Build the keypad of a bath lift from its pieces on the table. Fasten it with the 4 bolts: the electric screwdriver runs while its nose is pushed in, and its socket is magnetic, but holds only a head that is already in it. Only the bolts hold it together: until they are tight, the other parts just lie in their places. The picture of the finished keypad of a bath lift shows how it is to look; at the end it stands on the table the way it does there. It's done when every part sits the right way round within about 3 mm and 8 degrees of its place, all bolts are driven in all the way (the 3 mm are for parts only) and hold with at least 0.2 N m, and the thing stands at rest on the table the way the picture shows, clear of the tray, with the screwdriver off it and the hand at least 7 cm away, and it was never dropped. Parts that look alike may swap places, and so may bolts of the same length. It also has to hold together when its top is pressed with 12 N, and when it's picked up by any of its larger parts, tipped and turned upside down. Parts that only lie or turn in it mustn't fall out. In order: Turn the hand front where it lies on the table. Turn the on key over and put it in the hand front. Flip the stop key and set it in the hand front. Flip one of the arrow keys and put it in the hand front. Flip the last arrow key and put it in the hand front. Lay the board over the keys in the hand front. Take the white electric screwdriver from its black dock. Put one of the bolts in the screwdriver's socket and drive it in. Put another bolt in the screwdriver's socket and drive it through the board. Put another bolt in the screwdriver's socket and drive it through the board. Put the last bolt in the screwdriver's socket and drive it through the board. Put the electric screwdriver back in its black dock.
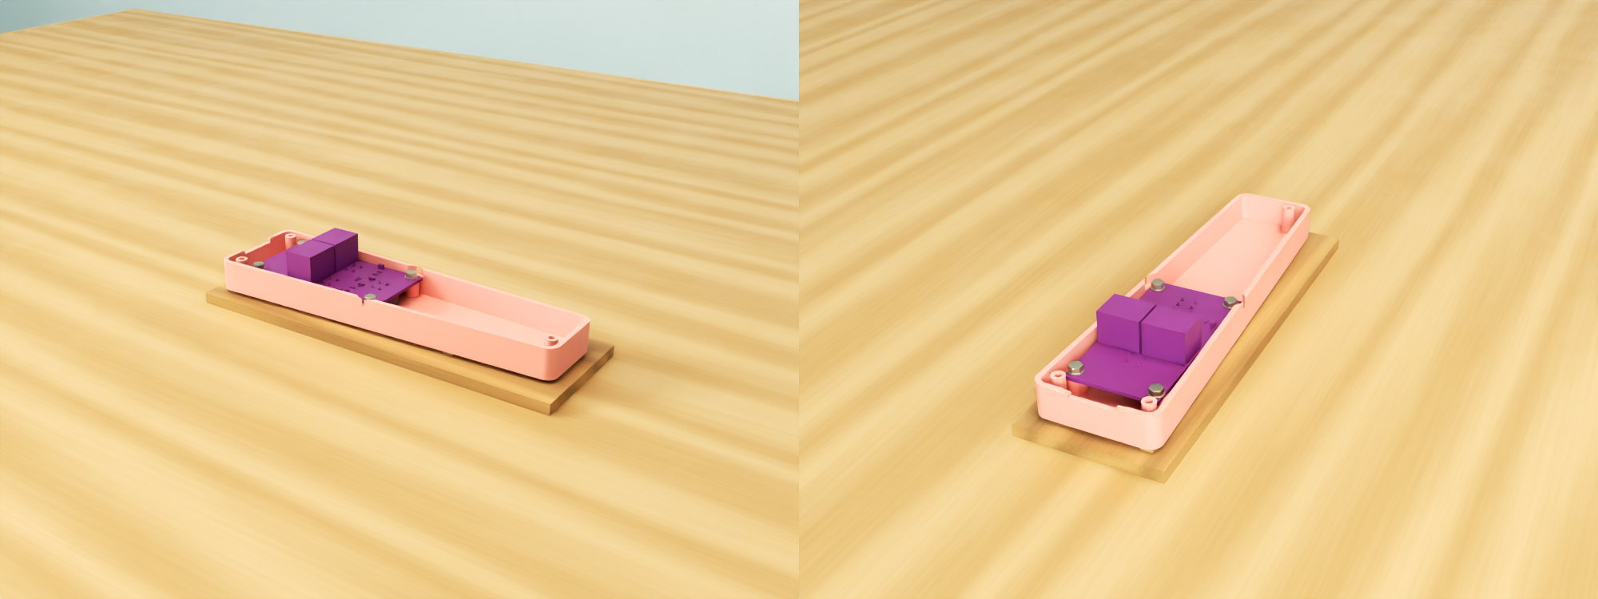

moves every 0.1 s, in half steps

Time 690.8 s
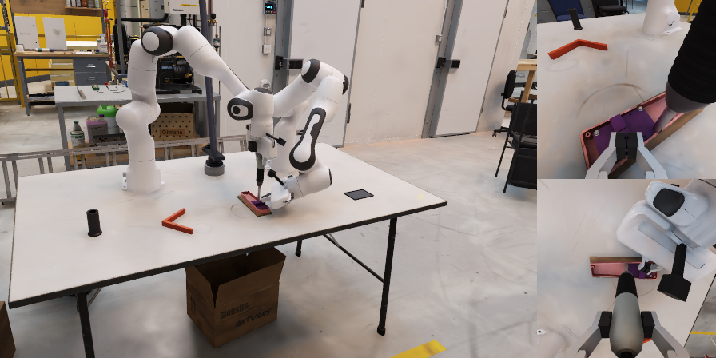C522 R502643642502600502547500412030e403531668 L505679631409541504504500600002e567563700

hold
hold
hold
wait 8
R497508501
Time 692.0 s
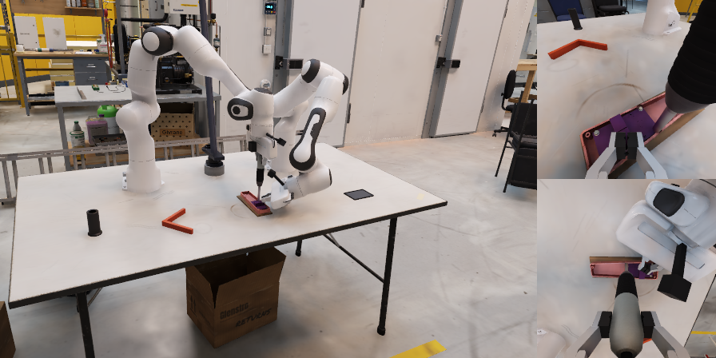C522 R502643642502600502547500412030e403531668 L505679631409541504504500600002e567563700

R499502502
R499494502
R499486502
R500478500
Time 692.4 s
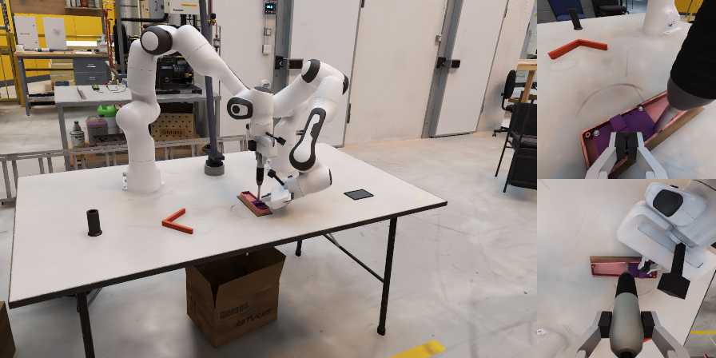C522 R502642642503600501547500412030e402531668 L505679631409541504504500600002e567563700

R500458500
R501448498
R501452498 L503496499
R501462498 L507486500
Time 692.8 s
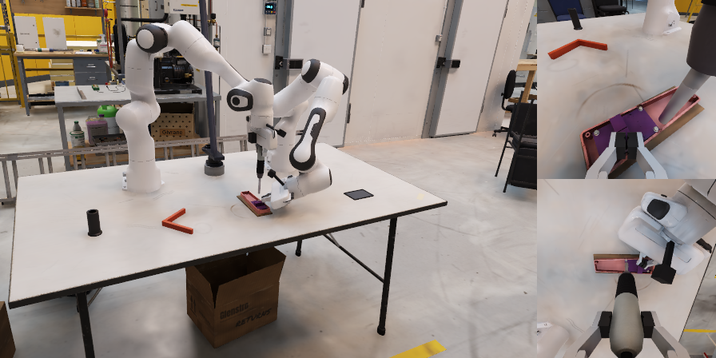C522 R502633642503600501547500412030e397529669 L505679631409541504504500600002e567563700

R498480499 L528474500
R500492500 L551468500
R500498500 L575468498
L581470497
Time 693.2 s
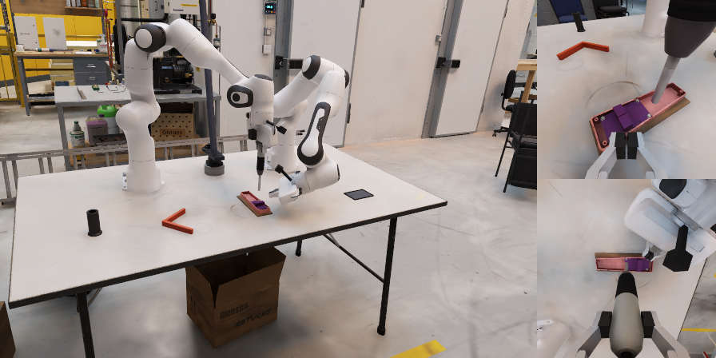C522 R502631642503600501547500412030e396529669 L514672631409541504504500600002e568559705

L577474495
L563478495
L546484497
L532488498
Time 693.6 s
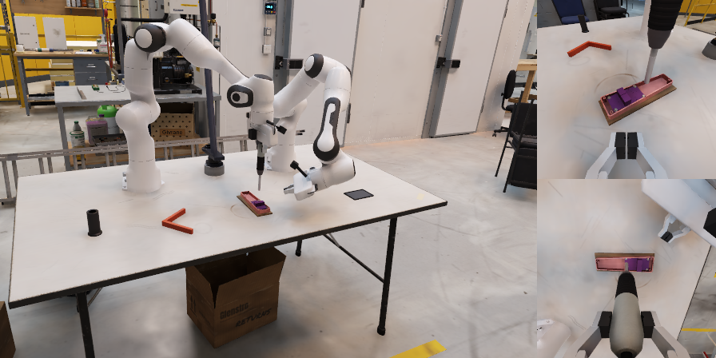C522 R502631642503600501547500412030e396529669 L528668630409541504504500600002e570557708

L515494497
hold
L500500500
hold
L500500500
